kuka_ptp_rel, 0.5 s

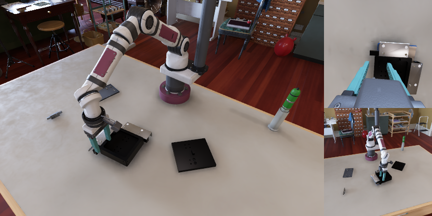R joints -3 50 75 -24 66 70, 488 1 77, -2 -9 -100, -99 -14 4, 50. Camera 693 424 652, -59 -43 -68, -60 80 1

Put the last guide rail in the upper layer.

PTP_REL {A1 7.61, A2 5.04, A3 -5.08, A4 -17.10, A5 2.17, A6 6.31}
GRIP(54.4)
